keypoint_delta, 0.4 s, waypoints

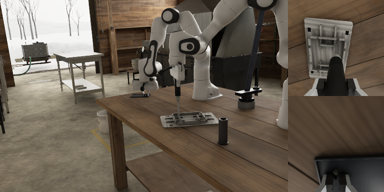R -17 508 2097, 0 100 0, -97 0 25, 9. L 165 314 1505, -4 100 -1, -11 0 99, 31. Camera 523, -2 24 97, 100 6 0

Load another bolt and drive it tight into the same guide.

R501499499502500500493500503 L502504501502500466495500528
